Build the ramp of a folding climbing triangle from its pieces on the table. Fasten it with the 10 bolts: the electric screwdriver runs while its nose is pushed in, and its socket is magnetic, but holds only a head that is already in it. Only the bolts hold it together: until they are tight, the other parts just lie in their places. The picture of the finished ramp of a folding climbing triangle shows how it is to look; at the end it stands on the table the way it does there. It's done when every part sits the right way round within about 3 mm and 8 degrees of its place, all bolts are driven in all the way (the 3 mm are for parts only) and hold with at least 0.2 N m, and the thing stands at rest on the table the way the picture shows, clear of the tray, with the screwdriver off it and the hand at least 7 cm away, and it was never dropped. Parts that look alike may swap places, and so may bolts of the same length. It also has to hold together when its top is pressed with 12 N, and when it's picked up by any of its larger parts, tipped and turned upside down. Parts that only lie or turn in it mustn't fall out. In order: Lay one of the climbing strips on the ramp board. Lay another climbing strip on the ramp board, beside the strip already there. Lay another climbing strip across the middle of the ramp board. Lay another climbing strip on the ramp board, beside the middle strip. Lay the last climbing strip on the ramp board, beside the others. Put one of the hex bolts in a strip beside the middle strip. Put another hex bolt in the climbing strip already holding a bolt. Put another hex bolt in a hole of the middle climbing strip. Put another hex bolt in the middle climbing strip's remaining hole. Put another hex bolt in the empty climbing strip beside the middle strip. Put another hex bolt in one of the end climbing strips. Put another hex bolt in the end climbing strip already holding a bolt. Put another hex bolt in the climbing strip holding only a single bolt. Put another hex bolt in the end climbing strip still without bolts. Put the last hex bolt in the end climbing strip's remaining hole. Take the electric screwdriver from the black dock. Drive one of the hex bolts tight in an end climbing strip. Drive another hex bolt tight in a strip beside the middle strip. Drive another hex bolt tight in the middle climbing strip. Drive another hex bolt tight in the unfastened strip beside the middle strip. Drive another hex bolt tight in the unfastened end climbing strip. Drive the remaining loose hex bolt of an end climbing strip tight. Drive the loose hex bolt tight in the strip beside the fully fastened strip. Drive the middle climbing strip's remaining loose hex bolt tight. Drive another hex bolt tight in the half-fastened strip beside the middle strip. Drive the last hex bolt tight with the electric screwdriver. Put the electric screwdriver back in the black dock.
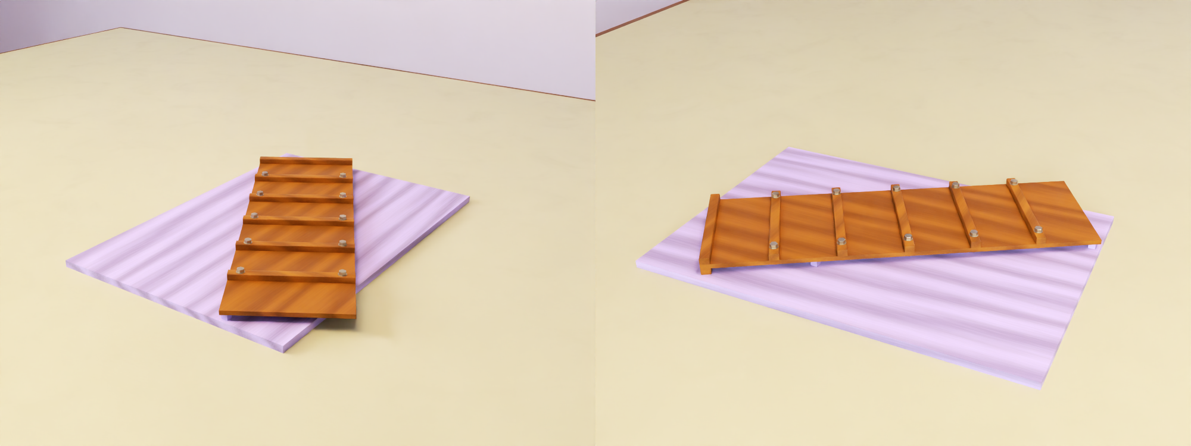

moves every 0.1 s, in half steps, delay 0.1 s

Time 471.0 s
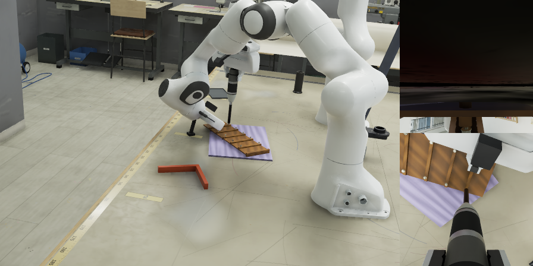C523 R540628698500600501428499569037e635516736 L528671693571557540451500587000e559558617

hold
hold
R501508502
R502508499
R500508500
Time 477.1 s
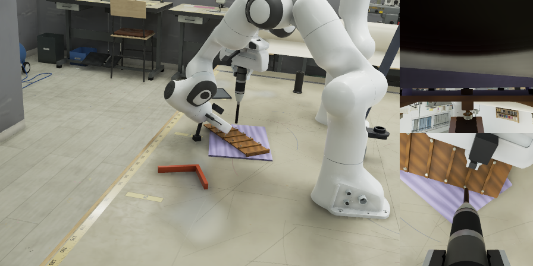C523 R547624688500600501428499569037e639515736 L534670681571557540451500587000e561550612

L501506502
R500498500 L498504501
L500504500
L500504500
L500506500
hold
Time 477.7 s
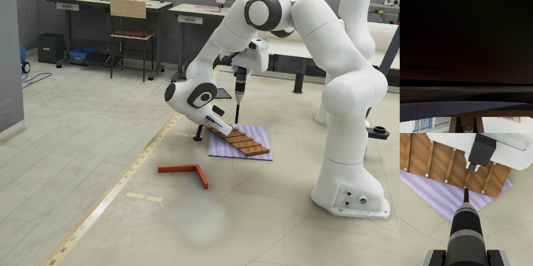C523 R547624688500600501428499569037e639515736 L534671682572557540451500587000e561551613

L500508500
hold
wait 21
R502500499
R501506497
R501512497
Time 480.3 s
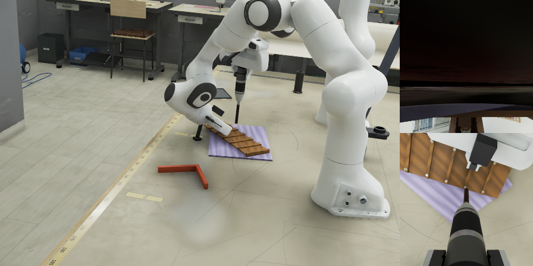C523 R547624688500600501428499569037e639515736 L534671682572557540451500587000e560551613

R501514497
R502510499
R500506500
R500502500
R500502500
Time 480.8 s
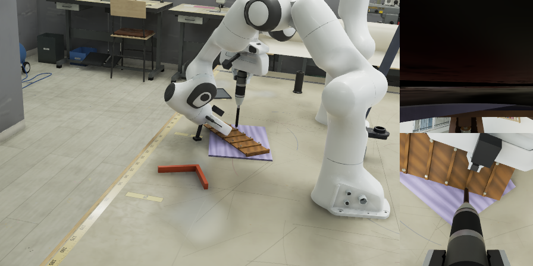C523 R547627687500600501428499569037e637516735 L534671682572557540451500587000e560551613

R502502499
R502502499
R500502500
R498504501499500498500
R500504500
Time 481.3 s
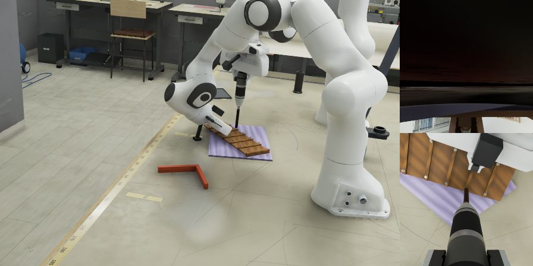C523 R547628687499600501428499569037e637516734 L534671682572557540451500587000e560551613

R500506500
R499508498
R500508500
hold
hold
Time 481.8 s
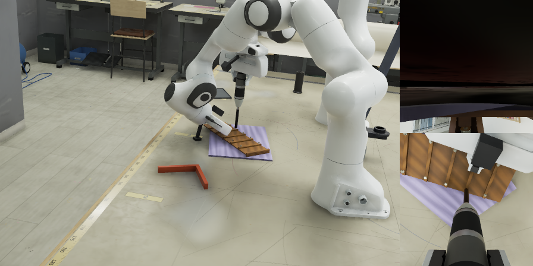C523 R547629687500600501428499569037e636516734 L534671682572557540451500587000e560551613

R500506500
hold
hold
R500506500
hold
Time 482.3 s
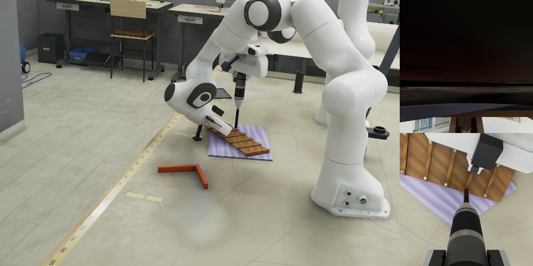C523 R546629687500600501428499569037e636516734 L534671682572557540451500587000e560551613

hold
hold
R502506499
hold
R502506499
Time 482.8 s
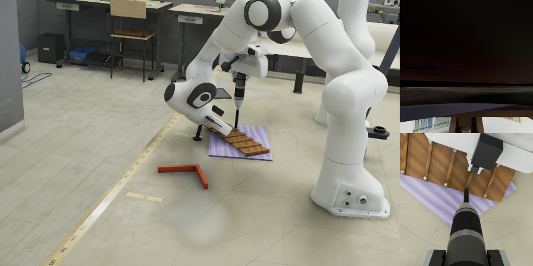C523 R546629687500600501428499569037e636516734 L534671682572557540451500587000e560551613

hold
R501506502
hold
R500506500
R502506499
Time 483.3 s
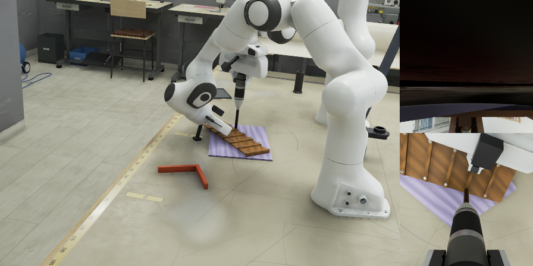C523 R546629687500600501428500569037e636516734 L534671682572557540451500587000e560551613

hold
R502506499
R500506500
hold
R500508500
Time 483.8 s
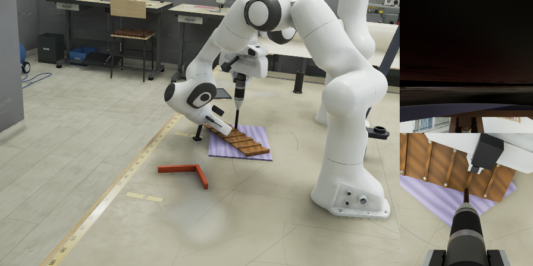C523 R546629687500600501428499569037e636516734 L534671682572557540451500587000e560551613

hold
hold
hold
R502508499
hold
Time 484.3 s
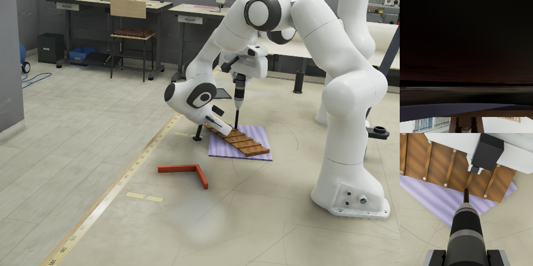C523 R546630687500600501428499569037e636516734 L534671682572557540451500587000e560551613

hold
hold
hold
hold
hold
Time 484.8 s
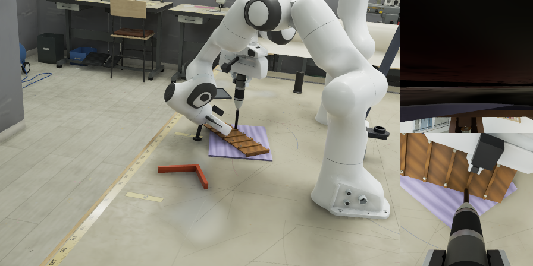C523 R546630687500600501428499569037e635516734 L534671682572557540451500587000e560551613

hold
hold
hold
hold
hold
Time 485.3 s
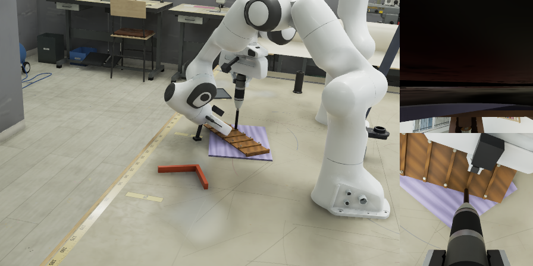C523 R546630687500600501428499569037e635516734 L534671682572557540451500587000e560551613

R502506499
hold
hold
hold
hold
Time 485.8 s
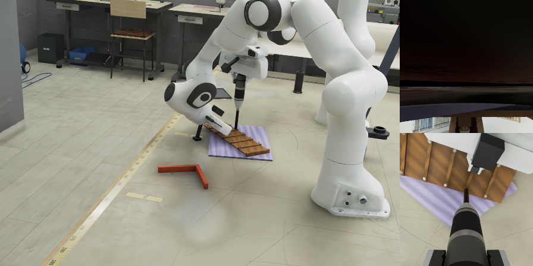C523 R547630687500600501428499569037e636516734 L534671682572557540451500587000e560551613

hold
hold
hold
hold
R502504499
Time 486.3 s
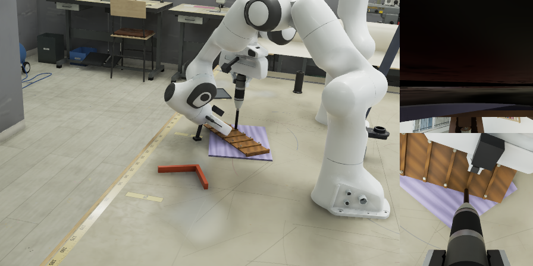C523 R547630687500600501428499569037e636516734 L534671682572557540451500587000e560551613

R503500501
R501496502
R501490502
R501484502 L501504497
R500474500 L499496496
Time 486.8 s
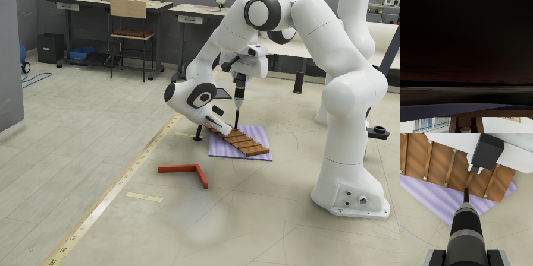C523 R547629687499600501428499569037e637516734 L534671682572557540451500587000e561551613

R500474496 L498488494
R507482489 L498482490
R512488474 L507484478
R520490456 L518492461
R523492449 L525498452
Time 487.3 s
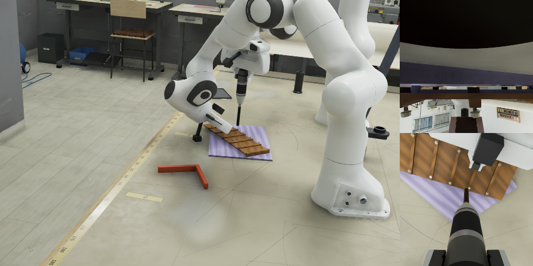C523 R548625683500600501428500569037e639516735 L535668678571557540451500587000e562547610

R523494457 L524502457
R514494475 L520506473e510490498
L514512491
L511514500
L504510500
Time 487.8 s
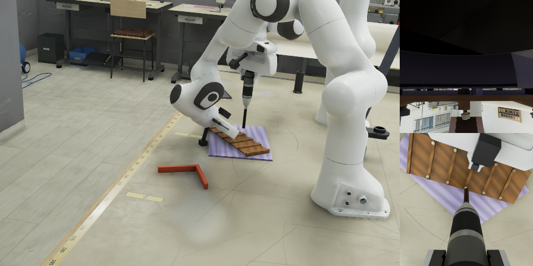C523 R552623676500600501428500569037e639516734 L540670671571557540451500587000e564545609

L502506499
R500498500 L498504501
hold
L500504500
hold
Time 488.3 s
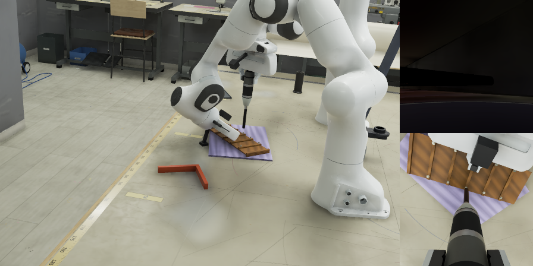C523 R552624676500600501428500569037e639516734 L540671671572557540451500587000e563546610

L501506497
hold
hold
L502506499
hold
hold
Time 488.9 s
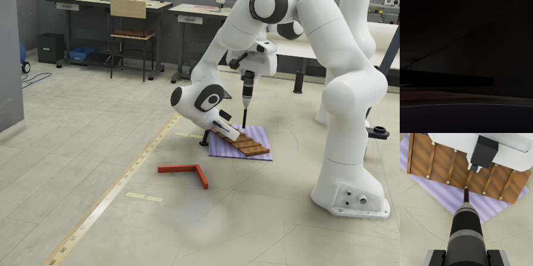C523 R552624676500600501428500569037e639516734 L540671671572557540451500587000e563546610

hold
hold
hold
hold
hold
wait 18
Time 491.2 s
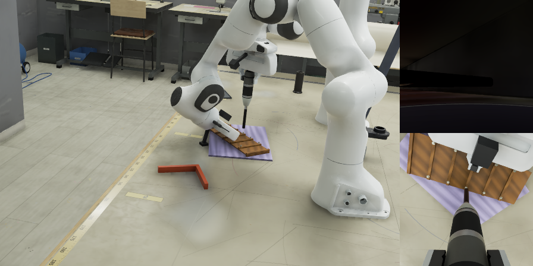C523 R552624676500600501428500569037e639516734 L540671671572557540451500587000e563546610

hold
hold
hold
hold
hold
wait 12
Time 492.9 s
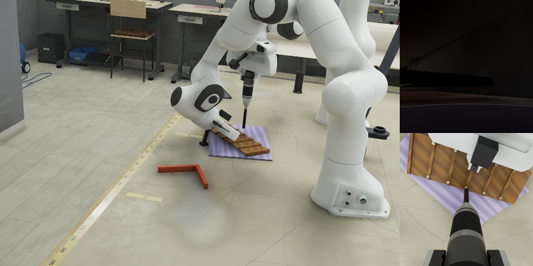C523 R552624676500600501428500569037e639516734 L540671671572557540451500587000e563546610

hold
hold
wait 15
R500502500
R503508501
R503512501
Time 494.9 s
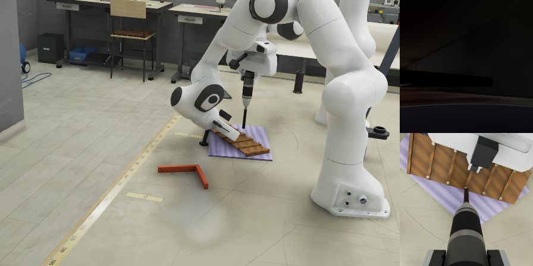C523 R553625676500600501428500569037e639516733 L540671671572557540451500587000e563546610

R502514499
R500512500
R500508500
R498504501
R500504500
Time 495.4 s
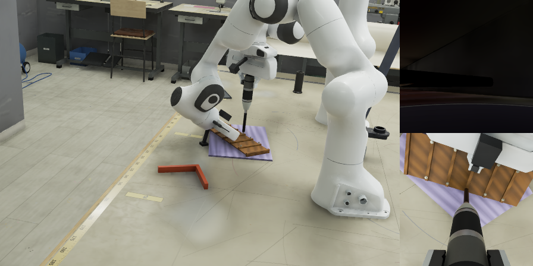C523 R553628676500600501428500569037e638516732 L540671671572557540451500587000e563546610

R500504500
R500504500
R500504500
R499506503
R501506502
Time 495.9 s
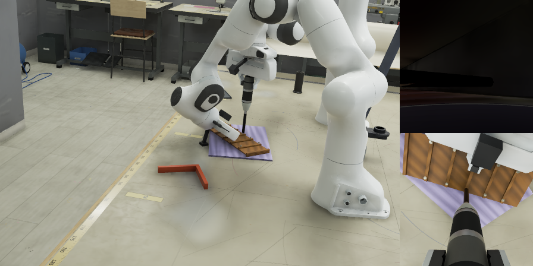C523 R553628676500600501428500569037e637516732 L540671671572557540451500587000e563546610

R501506502
hold
R501506502
hold
hold
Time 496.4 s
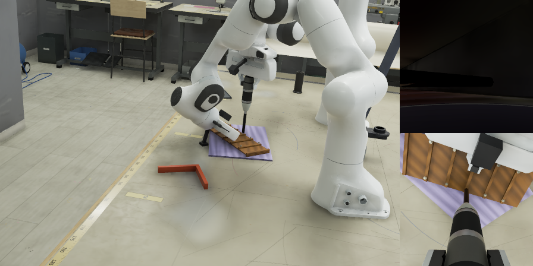C523 R553629676500600500428500569037e637516732 L540671671572557540451500587000e563546610

R500506500
hold
R500508500
hold
hold
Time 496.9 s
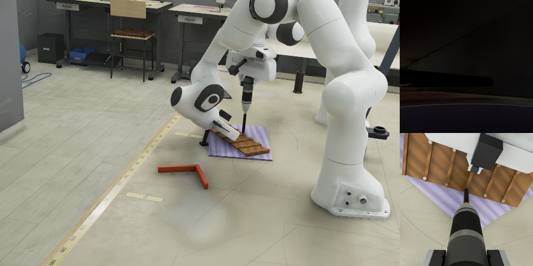C523 R552629676500600501428500569037e637516732 L540671671572557540451500587000e563546610

hold
hold
R501508502
hold
hold
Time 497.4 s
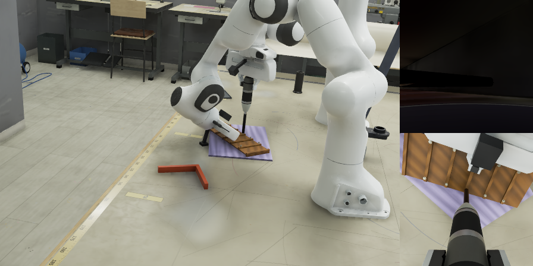C523 R552629676500600501428500569037e637516732 L540671671572557540451500587000e563546610

hold
hold
hold
R502508499
hold
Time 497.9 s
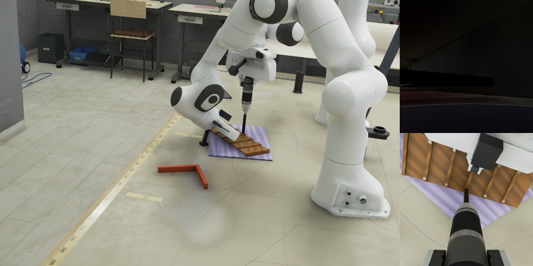C523 R552629676500600501428500569037e637516732 L540671671572557540451500587000e563546610

hold
R501508502
hold
hold
hold
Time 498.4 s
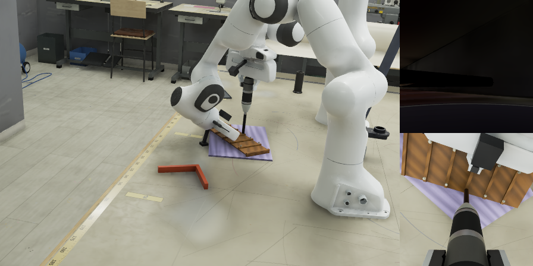C523 R552630676500600501428500569037e637516732 L540671671572557540451500587000e563546610

R501508502
hold
R501508502
hold
R501508502
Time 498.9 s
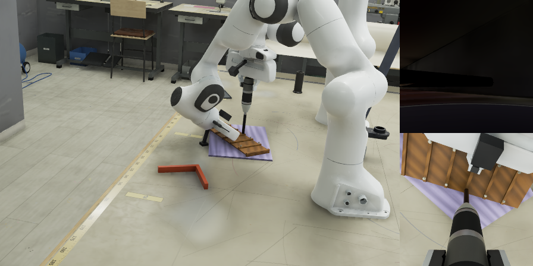C523 R552630676500600501428500569037e636516732 L540671671572557540451500587000e563546610

hold
hold
hold
hold
hold
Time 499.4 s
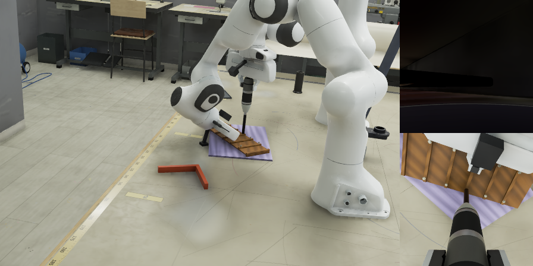C523 R552630676500600500428500569037e636516732 L540671671572557540451500587000e563546610

hold
hold
hold
hold
hold
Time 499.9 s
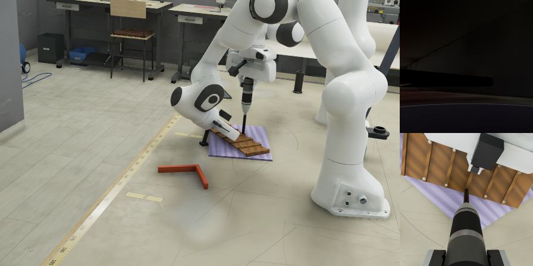C523 R552630676500600500427500568037e636516732 L540671671572557540451500587000e563546610

hold
hold
hold
hold
hold
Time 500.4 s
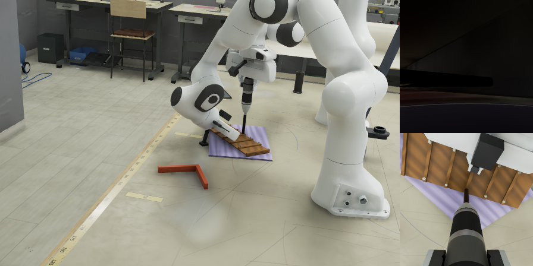C523 R552630676500600500428500569037e636516732 L540671671572557540451500587000e563546610

hold
hold
hold
R500500500
R500494500
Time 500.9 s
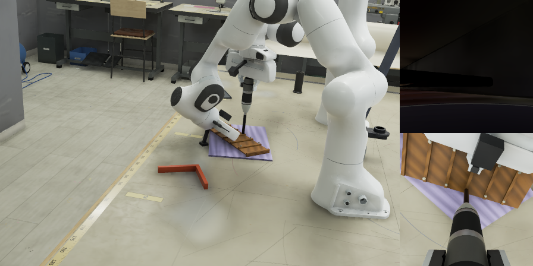C523 R552630676500600501428500569037e636516732 L540671671572557540451500587000e563546610

R501488502
R501482502 L501504497
R500476500 L499496498
R502476495 L498490494
R507482489 L500482489
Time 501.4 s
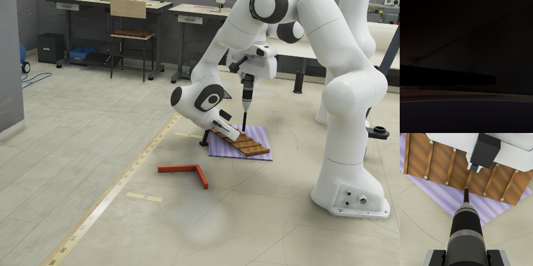C523 R553626676500600501428500569037e639516733 L540670670572557540451500587000e564545609

R512486476 L506484476
R521490458 L518492461
R526492450 L526498454
R523494457 L525502459
R512494476 L520506473
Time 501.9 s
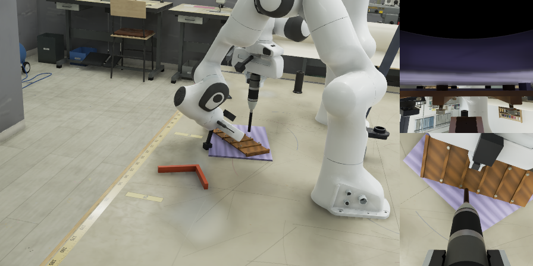C523 R558624667500600501428499569037e639516732 L544669661571557540451500587000e566540605

R505496490 L513512489
R501498497 L508512499
L504510500
hold
R500498500 L500504500
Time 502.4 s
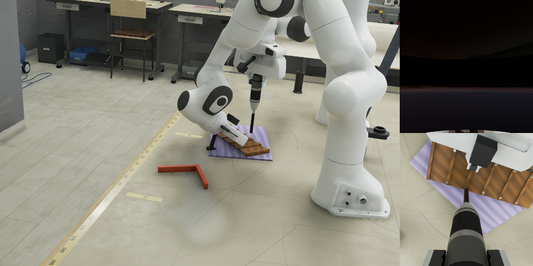C523 R558624665500600501428500569037e639516731 L546671659572557540451500587000e566540606

L500506500
L500506500
L502506499
L502508499
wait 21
R500500500
R500504500
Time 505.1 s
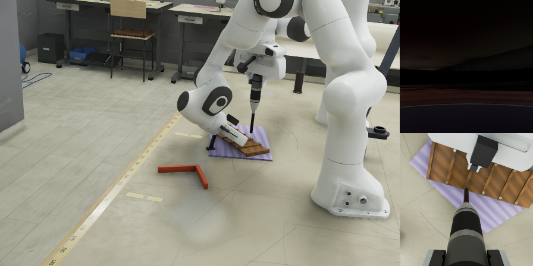C523 R558624665500600501428500569037e639516731 L546671660572557540451500587000e565541606

R500508500
R499512498
R499512498
R500510500
hold
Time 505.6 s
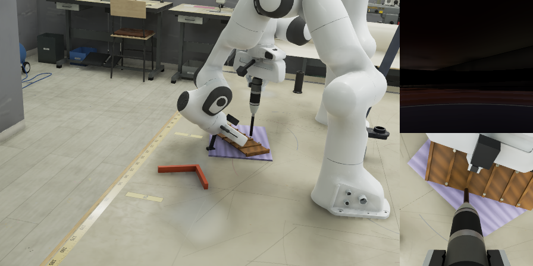C523 R558627665500600501428500569037e638516730 L546671660572557540451500587000e565541606

R500502500
R500502500
R500502500
R500502500
R500502500
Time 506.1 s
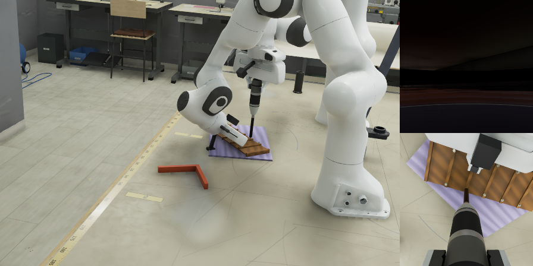C523 R558628665500600501428500569037e637517730 L546671660572557540451500587000e565541606

R500502500
R500504500
R500506500
R502508499
hold
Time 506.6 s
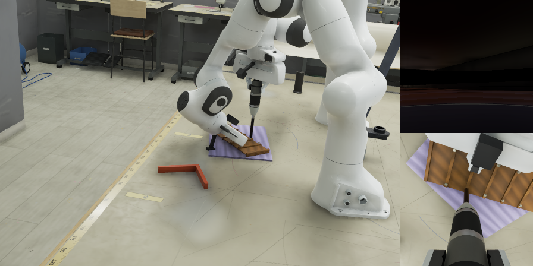C523 R558628665501600501428500569037e637517729 L546671660572557540451500587000e565541606

hold
R501506502
hold
hold
R501506502
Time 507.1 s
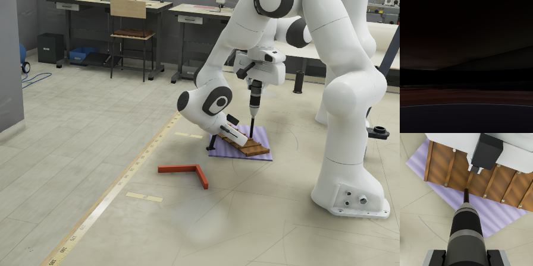C523 R559629665501600501428500569037e637517729 L546671660572557540451500587000e565541606

hold
hold
hold
hold
R501508502
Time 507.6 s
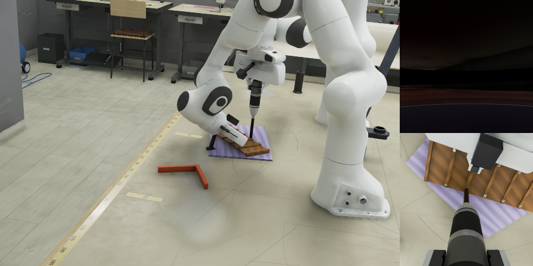C523 R559629665501600501428500569037e637517730 L546671660572557540451500587000e565541606

hold
hold
R503506501
hold
R503508501
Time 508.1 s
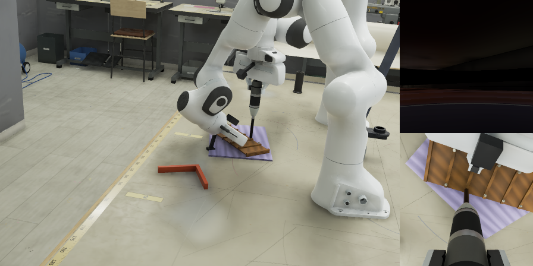C523 R559629665500600501428500569037e637517730 L546671660572557540451500587000e565541606

hold
R501508502
R501510502
hold
hold
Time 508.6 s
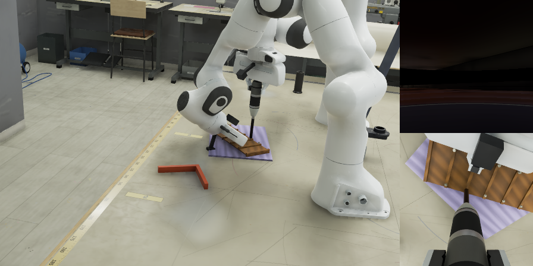C523 R559629665500600501428500569037e637517729 L546671660572557540451500587000e565541606

hold
hold
hold
hold
hold
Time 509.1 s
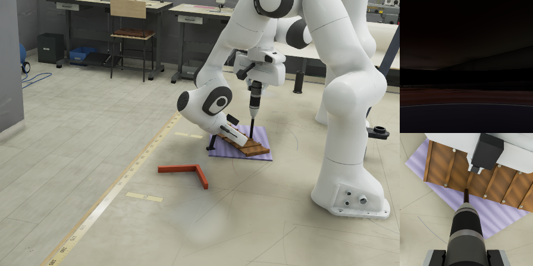C523 R559629665500600501428500569037e637517729 L546671660572557540451500587000e565541606

R500508500
hold
R501508502
R503508501
hold
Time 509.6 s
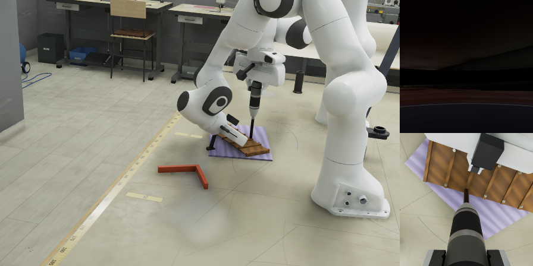C523 R559630665500600501428500569037e637517729 L546671660572557540451500587000e565541606

R500508500
hold
hold
hold
hold
